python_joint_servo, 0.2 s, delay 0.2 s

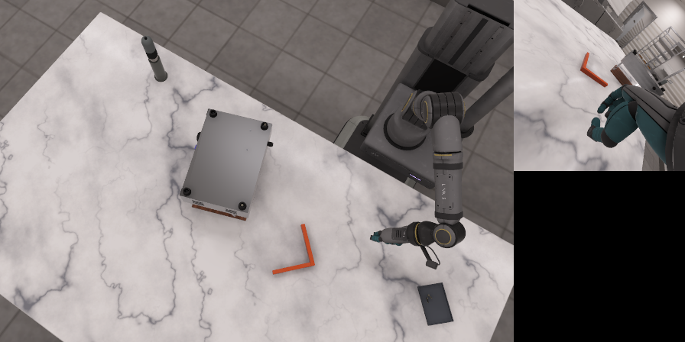R joints -2 23 32 97 -53 80 118, 480 93 843, 2 -6 -100, 38 -92 7, 4, tips 14 27 90, 15 52 91, 5 36 62. Torso joints 379. Base. Camera 842 -117 2072, -27 -17 -95, -54 84 0
arm.servo_j([-0.039, 0.394, 0.554, 1.696, -0.924, 1.392, 2.062])
arm.gripper.move(0.004)
arm.move_thumb(0.014, 0.027, 0.090)
arm.move_index(0.015, 0.052, 0.091)
arm.move_middle(0.005, 0.036, 0.062)
torso.move(0.379)
base.move(0.000, 0.000, 0.000)

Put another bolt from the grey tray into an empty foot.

arm.servo_j([-0.259, 0.637, 0.560, 1.453, -1.046, 1.435, 2.054])
arm.move_thumb(0.015, 0.027, 0.090)
arm.move_index(0.014, 0.052, 0.091)
arm.move_middle(0.005, 0.037, 0.062)
